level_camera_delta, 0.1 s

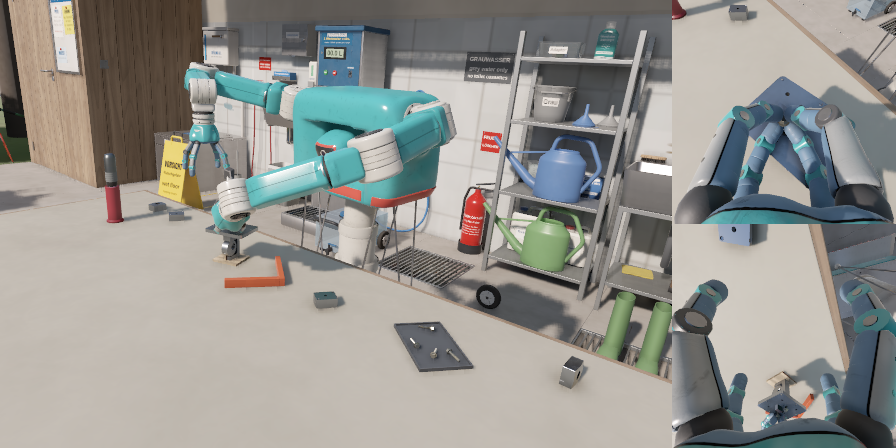R -360 292 1348, 1 100 0, 96 -1 -29, 120, tips 0 -67 123, 67 0 124, 0 67 123, -67 0 123. L -242 364 1094, -27 50 83, 56 -62 55, 7, tips 0 10 122, 10 0 122, 0 -10 122, -10 0 122. Base. Camera 470, 2 31 95, 100 -6 0

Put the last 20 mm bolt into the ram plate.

R500500500500500500499t500501500m500500500r499500500 L501500497500500500493t500497498i496501498m499504498r504501498 B500500500
